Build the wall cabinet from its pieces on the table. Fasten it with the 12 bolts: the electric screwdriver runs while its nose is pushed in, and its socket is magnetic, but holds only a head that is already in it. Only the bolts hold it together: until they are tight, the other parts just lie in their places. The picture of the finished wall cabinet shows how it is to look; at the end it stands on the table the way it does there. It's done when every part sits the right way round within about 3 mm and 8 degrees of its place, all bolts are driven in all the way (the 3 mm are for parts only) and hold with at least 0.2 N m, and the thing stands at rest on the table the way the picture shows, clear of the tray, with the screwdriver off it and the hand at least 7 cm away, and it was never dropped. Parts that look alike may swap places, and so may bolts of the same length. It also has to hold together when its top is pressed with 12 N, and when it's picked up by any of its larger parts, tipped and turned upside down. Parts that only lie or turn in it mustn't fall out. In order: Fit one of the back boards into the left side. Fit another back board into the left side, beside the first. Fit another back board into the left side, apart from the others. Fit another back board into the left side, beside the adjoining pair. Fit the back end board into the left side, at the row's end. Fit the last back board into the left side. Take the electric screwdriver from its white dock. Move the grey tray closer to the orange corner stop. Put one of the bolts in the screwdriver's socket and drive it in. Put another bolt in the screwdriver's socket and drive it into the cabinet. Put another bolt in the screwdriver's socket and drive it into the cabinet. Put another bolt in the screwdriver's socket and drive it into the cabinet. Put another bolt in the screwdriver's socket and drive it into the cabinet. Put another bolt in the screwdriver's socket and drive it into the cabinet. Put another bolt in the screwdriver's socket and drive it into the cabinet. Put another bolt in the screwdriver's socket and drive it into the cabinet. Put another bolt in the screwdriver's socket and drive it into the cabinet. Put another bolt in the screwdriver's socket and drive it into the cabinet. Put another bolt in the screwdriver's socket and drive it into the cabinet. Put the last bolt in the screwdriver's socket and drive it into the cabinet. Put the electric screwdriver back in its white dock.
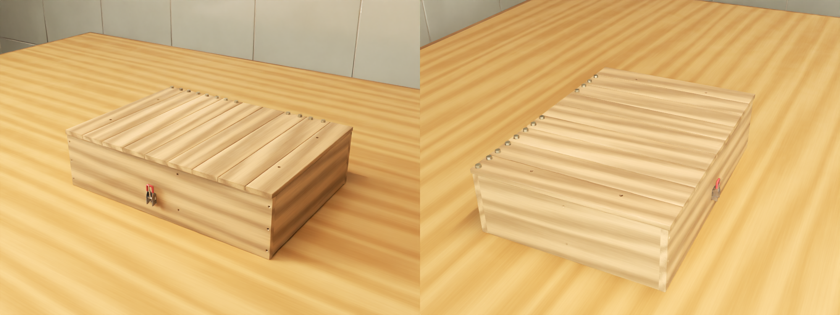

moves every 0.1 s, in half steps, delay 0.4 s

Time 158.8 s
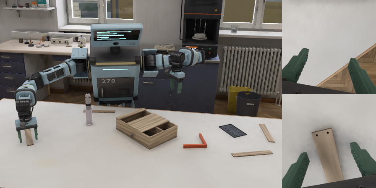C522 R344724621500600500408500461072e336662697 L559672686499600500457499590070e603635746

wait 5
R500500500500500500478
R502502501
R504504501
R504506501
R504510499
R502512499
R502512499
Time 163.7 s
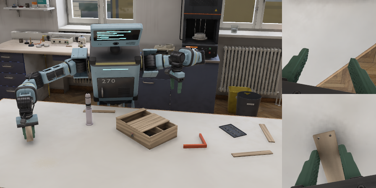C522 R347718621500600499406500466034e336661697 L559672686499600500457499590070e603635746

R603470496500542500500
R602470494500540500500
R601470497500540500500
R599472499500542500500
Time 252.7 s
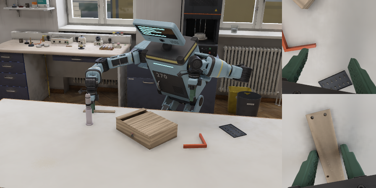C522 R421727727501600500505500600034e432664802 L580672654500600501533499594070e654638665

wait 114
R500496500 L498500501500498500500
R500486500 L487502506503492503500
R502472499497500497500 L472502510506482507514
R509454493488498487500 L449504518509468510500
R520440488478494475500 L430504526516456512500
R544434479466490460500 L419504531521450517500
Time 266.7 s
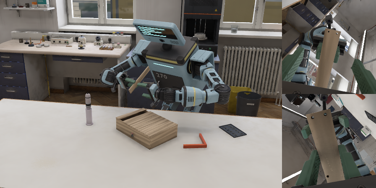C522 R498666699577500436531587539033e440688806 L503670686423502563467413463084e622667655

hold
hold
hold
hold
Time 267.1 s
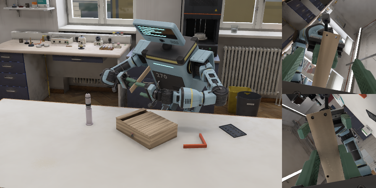C522 R498666699577500436532587538033e440688806 L501670687423499563468414461084e620669655

hold
L493500506500500500460
L483500515500500500460
L477500521500500500460
L477500523498500501460
L482500517498500501469
L492500508
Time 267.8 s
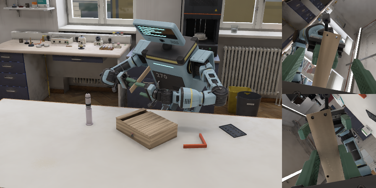C522 R498666699577500436532587539033e440688806 L500670688423499563468414461074e620669655

hold
hold
hold
hold
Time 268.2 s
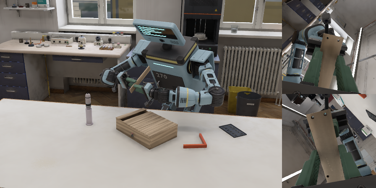C522 R498666699577500436532587538033e440688806 L495670693423500563469413461022e615669655

L497500503
L495500504
L495500504
L497500503
L495500504
L495502504
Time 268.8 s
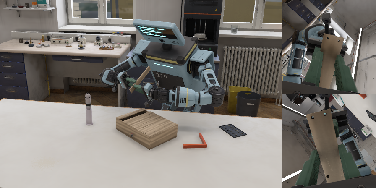C522 R498666699577500436532587538033e440688806 L495670693423500563469413461022e615669655

L495502504
L502500499
hold
hold
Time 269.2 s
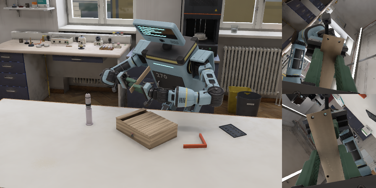C522 R498666699577500436532587538033e440688806 L494670694423500563469413461022e613669655

hold
hold
hold
L500500500500500500524
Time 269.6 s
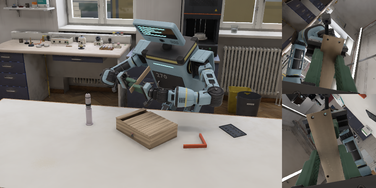C522 R498666699577500436532587539033e440688806 L494670694423500563469413461022e614669655

hold
hold
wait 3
L498500501
L497500503
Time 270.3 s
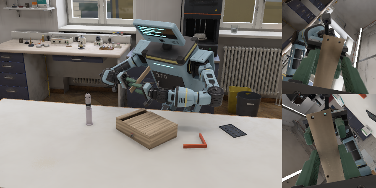C522 R498666699577500436532587538033e440688806 L494670694423500563469413461046e614669655

L495500504500500500484
hold
hold
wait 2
L500500500500500500495
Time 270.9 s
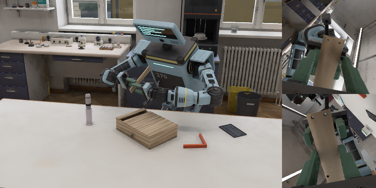C522 R498666699577500436532587538033e440688806 L494670694423500563469413461045e613669655

hold
hold
hold
R500500500500500500523
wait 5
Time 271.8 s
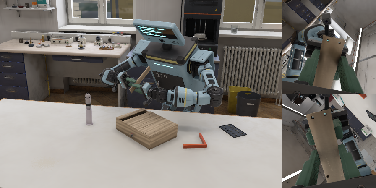C522 R498666699577500436532587538034e440688806 L493670694423500563469413461034e613669655

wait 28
R493500506 L505500496
R485498513 L510500491
R472500525496500507500 L518502483496500499500
R458500537488500518500 L524508473487500499500
R447504550481498534500 L515518463472502495500
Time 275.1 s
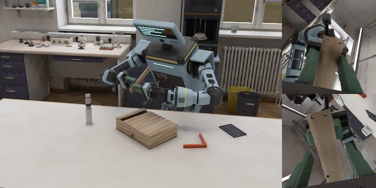C522 R498666699577500436532587538056e440688806 L494670694423500563469413461034e613669655

R440506562475494551514 L495528454458502491500
R437508572472490562500 L473538447448506485500
R436508576471488568500 L458550445442508479500
R439508579474482572500 L453554443436510470500
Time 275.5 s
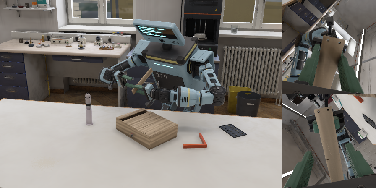C522 R491666705577504436523591533056e439687812 L498671689423505563468411468034e616668655

R440508583479478572500 L454556440434514464500
R438510584484472575500 L458556437430518457500
R436512582488466578500 L461556434426522450500
R434512583495460578500 L468554438426524442500
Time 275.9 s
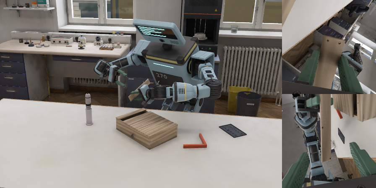C522 R477668721574527439476596513070e436679826 L491680678429538559456410506034e609656652

R434512583501456579500 L479552446428526435500e345444578
R432512585509450578500e493462506 L489544460440522442500
R430510590518444578500 L498536478456516454500
R429506588525440574500e495464497 L504528491476510473500
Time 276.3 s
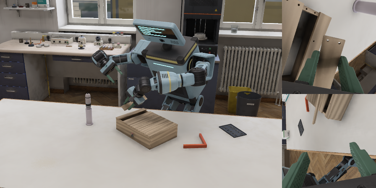C522 R466669737564556447432573495070e434668837 L483691666452578539439438549034e585640656

R428506584532440570500e497454503 L506524498
R442502566530452554500e498454507 L502512501499502498500
R461500548525466537500e500468506
R480500526516480519500 L499502504500500500500
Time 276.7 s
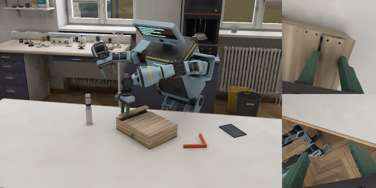C522 R449672759531592475410520462070e433660840 L480701657496600501435496576034e558633671

hold
R500502500
R500500500
hold
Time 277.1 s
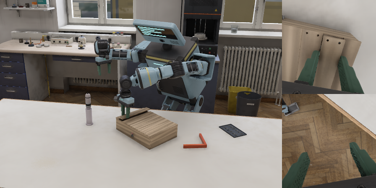C522 R438672772502600499423501436070e433651841 L481703657498600500436499577034e556634673

hold
hold
hold
hold
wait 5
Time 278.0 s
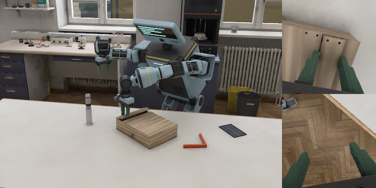C522 R438672772501600500424501435070e433651841 L481703657498600500436499576034e556634673

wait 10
L502504499
L503508497
L501508498
L498506501
L500506500
L501504498
L501502498
L500502500
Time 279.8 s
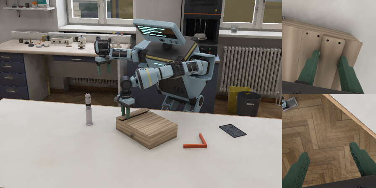C522 R438672772501600500424501435070e433651841 L481704657498600500436499576034e556634673

L501502502
L501502502
L500504500
L500504500
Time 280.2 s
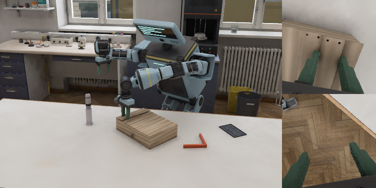C522 R438672772501600500424501435070e433651841 L481705657498600500436499576034e556635673

L500504500
L500502500500500500514
L500500500500500500510
hold
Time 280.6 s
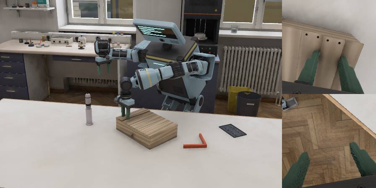C522 R438672772501600500424501435070e433651841 L481706657498600500436499576034e556635673

hold
hold
hold
hold
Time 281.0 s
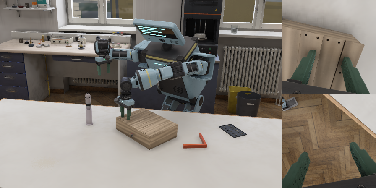C522 R438672772501600500424501435070e433651841 L481706657498600499436499576044e556635673

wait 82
L500496500
L500488500
L500472500500502500500
L504456499500506500500
L518448497499514498500
L541452499499520498500
L566462498500524500526
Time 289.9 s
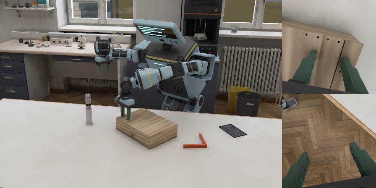C522 R438672772501600500424501435070e433651841 L481705657498600500436499576044e556635673

L587470499502528499500
R502500499501500502500 L599474499501530498500
R500500500 L603476498499528498500
L603476498502528499500
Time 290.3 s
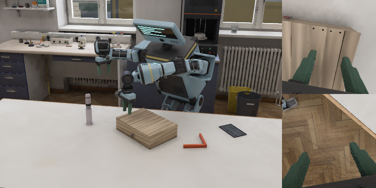C522 R438672772501600500424501435070e433651841 L485695657499600499443500582044e561628671

L605474498502530499500
L603474496501530498500
L603474496501528498500
L605476496501528498500
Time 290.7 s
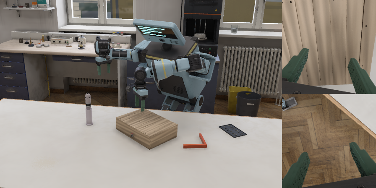C522 R438672772500600500424500435070e433651841 L506689656499600499462500592070e582620662

L605478496499528498500e607518497
L603478496499528498500
L603478498501528498500e604538507
Re501494504 L603476498501530498500
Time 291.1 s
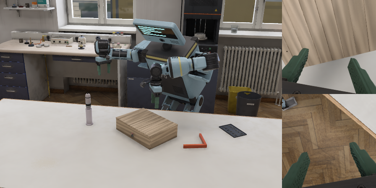C522 R438672772500600500424500435070e433651841 L528683655499600500483500598070e605617658

L603476498501528498500
L599474499501528498500e590538525
L597480498501528498500
L586484497501524498500
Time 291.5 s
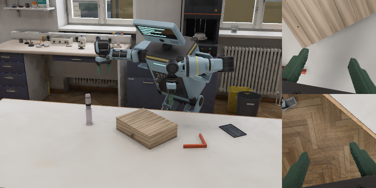C522 R438672772500600500424500435070e433651841 L550678655499600500504500600070e628623658

L562488497501516498500
L535494499501510498500
L515498500
hold
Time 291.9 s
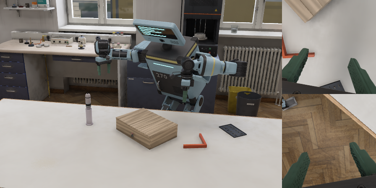C522 R438673772500600501424501435070e433651841 L572673654500600500525500597070e648630663

hold
hold
hold
B500503504
